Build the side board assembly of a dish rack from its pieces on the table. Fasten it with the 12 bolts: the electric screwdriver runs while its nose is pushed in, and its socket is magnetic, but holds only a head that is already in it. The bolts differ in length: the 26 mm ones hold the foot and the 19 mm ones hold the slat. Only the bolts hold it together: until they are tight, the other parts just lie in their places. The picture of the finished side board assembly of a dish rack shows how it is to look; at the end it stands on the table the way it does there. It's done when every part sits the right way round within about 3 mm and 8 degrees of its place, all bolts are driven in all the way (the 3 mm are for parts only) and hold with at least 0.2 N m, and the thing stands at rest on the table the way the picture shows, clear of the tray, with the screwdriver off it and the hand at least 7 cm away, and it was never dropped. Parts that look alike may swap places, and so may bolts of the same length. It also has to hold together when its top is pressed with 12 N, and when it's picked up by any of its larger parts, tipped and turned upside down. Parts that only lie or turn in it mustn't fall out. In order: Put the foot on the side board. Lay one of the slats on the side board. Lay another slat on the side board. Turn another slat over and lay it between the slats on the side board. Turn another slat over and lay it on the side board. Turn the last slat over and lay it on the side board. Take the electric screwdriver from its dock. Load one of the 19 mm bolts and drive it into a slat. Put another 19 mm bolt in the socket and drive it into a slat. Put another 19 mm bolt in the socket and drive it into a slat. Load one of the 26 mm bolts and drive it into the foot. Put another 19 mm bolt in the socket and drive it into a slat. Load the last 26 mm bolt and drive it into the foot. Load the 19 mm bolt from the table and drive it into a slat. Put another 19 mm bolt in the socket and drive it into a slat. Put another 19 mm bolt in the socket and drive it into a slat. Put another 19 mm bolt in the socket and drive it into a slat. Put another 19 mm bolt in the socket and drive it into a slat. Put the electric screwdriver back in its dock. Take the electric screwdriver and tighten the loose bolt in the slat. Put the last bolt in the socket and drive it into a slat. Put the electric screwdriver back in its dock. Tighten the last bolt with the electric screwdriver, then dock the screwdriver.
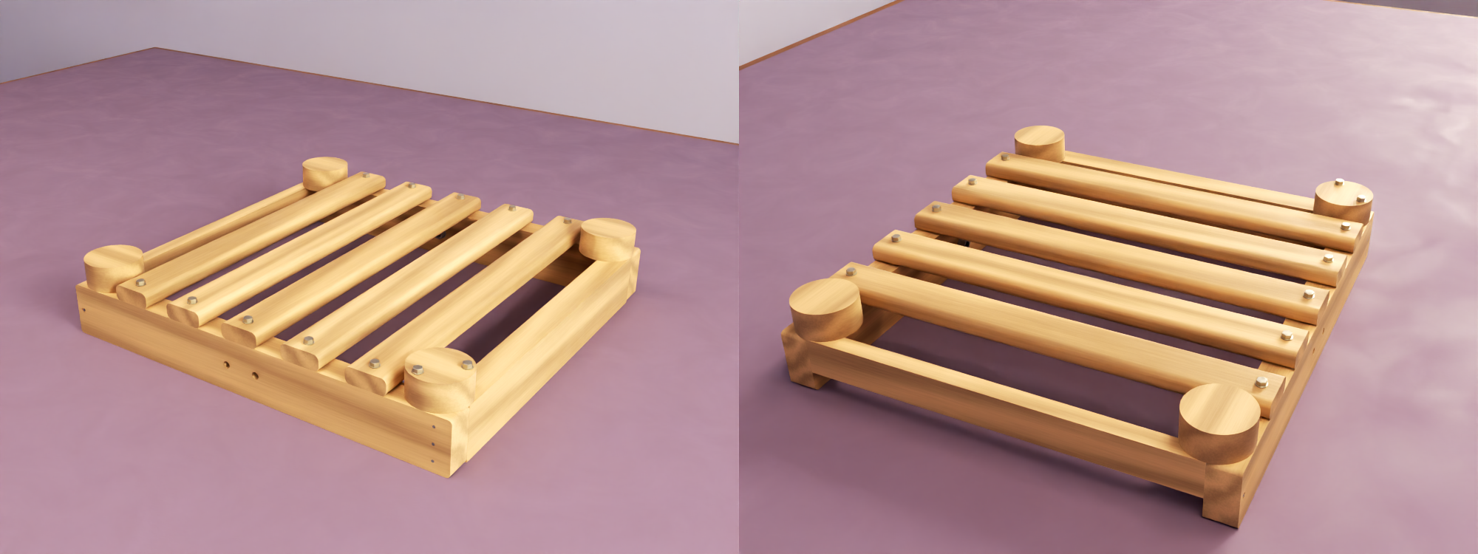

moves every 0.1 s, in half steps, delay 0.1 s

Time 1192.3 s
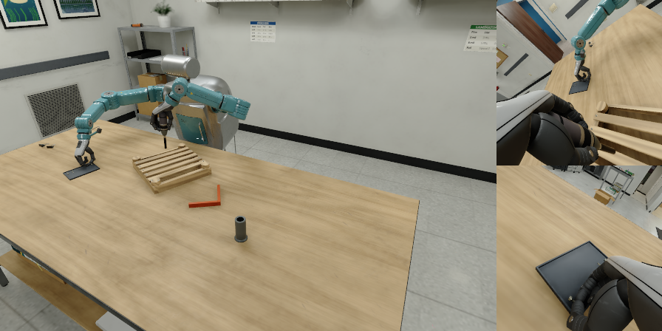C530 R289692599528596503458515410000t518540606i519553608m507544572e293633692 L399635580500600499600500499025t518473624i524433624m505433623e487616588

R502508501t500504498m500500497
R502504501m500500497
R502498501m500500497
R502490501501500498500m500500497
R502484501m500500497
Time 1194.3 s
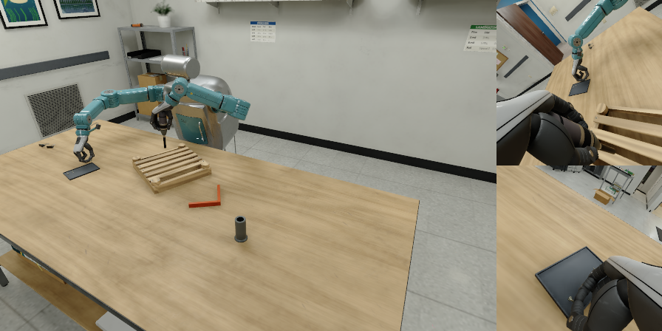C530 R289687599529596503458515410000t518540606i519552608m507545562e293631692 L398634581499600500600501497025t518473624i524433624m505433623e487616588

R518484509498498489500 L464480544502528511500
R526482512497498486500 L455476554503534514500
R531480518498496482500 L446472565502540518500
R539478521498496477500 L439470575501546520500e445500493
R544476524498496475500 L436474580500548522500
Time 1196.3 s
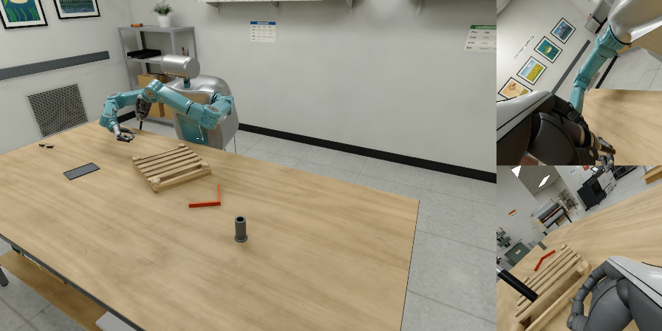C530 R345666627596527500494522403000t518540606i519552608m507545562e288644722 L363630622467594513560531426025t518473624i524433624m505433624e453624585

R524500511499500487500t501504498
R519500508498500492500
R511500505499500494500
hold
hold
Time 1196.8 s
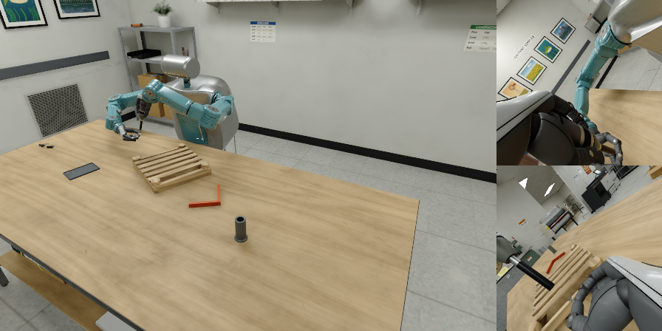C530 R351665629599517500496521402000t518540606i519552608m507545562e289647724 L363630622467594513560531426025t518473624i524433624m505433624e453624585

hold
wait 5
Lm501514494
hold
hold
hold
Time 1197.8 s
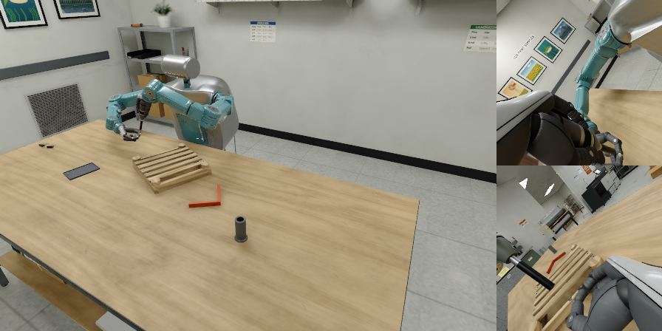C530 R351665629599516500496521402000t518540606i519552608m507545562e289647724 L363630622467594513560531426025t518473624i524433624m506433624e453624585

Lt502469487
hold
hold
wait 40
Li496518494
Lt502468488
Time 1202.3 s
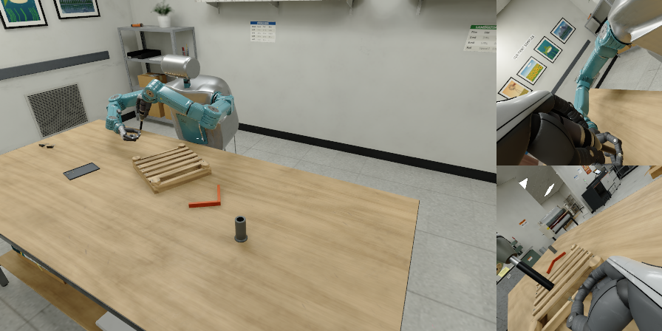C530 R351665629599516500496521402000t518540606i519552608m507545562e289647724 L363630622467594513560531426025t519473624i524433624m506433624e453624585

hold
hold
L500502500t502469487
L499508502
L496514502
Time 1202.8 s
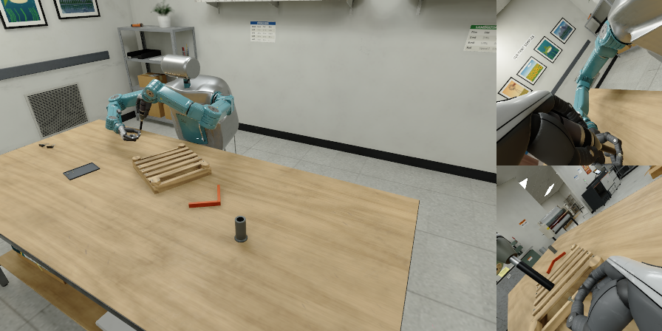C530 R351665629599516500496521402000t518540606i519552608m507545562e289647724 L363631622467594513560531426025t519473624i522432624m505433624e453624585

L494516501
L496516502e500504500
L495516504t501469488
L498512503
L498508503
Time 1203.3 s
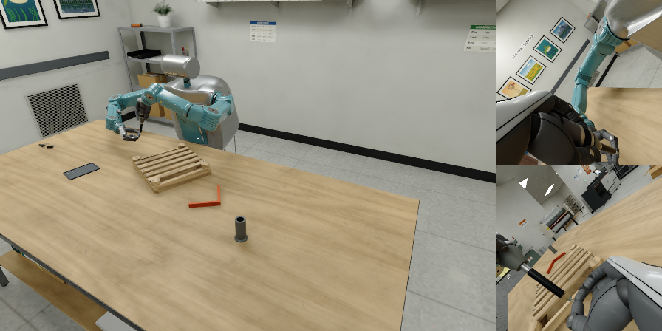C530 R351665629599516500496521402000t518540606i519552608m507545562e289647724 L361635623467594513560531426025t519473624i522432624m505433624e453626585

L497504501
L497502501
L497502501t500469488
hold
hold
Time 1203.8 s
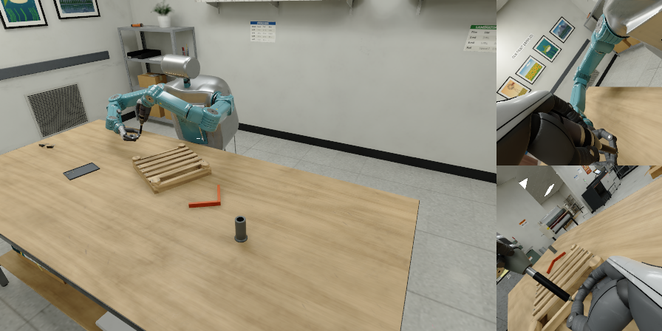C530 R351665629599516500496521402000t518540606i519552608m507545562e289647724 L361637623467594513560531426025t519473624i522432624m505433624e453627585

hold
hold
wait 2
Li498518494
L500498500500502500500
L500500500492520505500
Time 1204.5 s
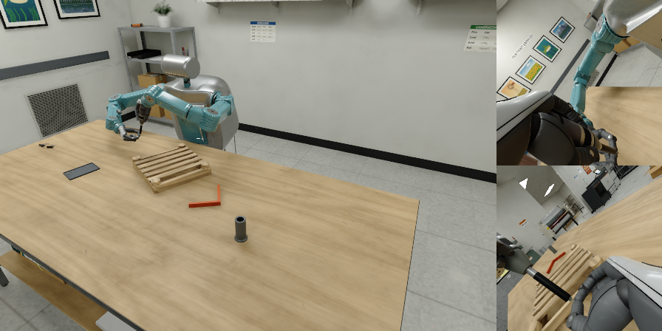C530 R351665629599516500496521402000t518540606i519552608m507545562e289647724 L361637623467594513560531426025t519473624i522432624m505433624e453627585

L502502501482544510500
L501502503477558514500e455502511
L501502503476560515500t500469488
R500498500 L501500503476560515500
L502500501477560514500
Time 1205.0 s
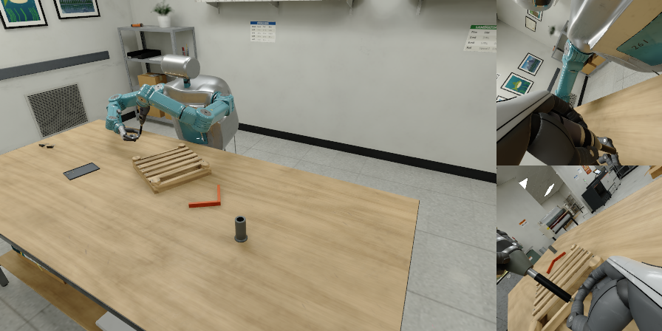C530 R351665629599516500496521402000t518540606i519552608m507545562e289647724 L361638623463592512520521404025t519473624i522433624m505433624e444628587

L501498498483542508500
L499498497i499518494
L498498499505484496500e513496494
L498498499517456489500
L497498501523442486500
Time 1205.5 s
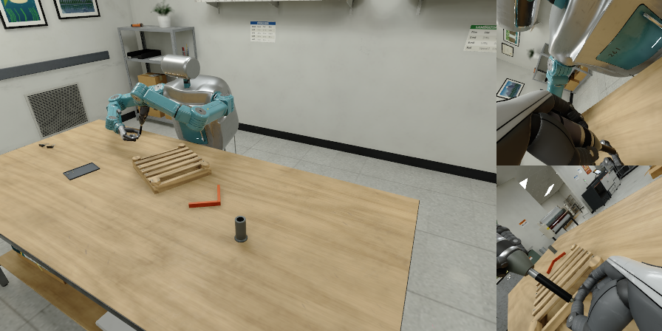C530 R351665629599516500496521402000t518540606i519552608m507545562e289647724 L360638623462592512505515401025t519473624i524433624m506433624e438627590

L499498502524438485500
L498500503524438485500t500469487e552498486
L501500503523440486500
L502498501523440486500
L503500499525440488500
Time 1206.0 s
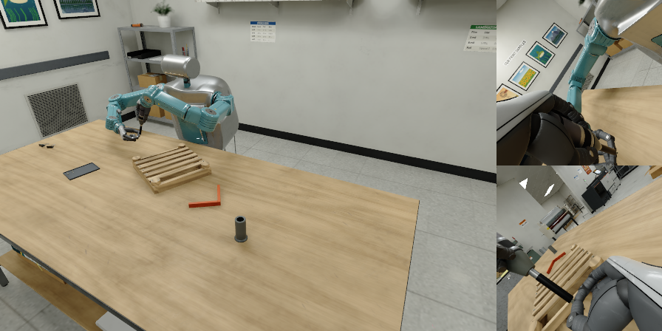C530 R351665629599516500496521402000t518540606i519552608m507545562e289647724 L360638623468594512559530425025t518473624i524433624m506433624e451628586

L501500498525438488500e545468496
L499500497524438485500
L498498499524440485500t501468487
L498498499523442486500
L497496501517460492500e512462508
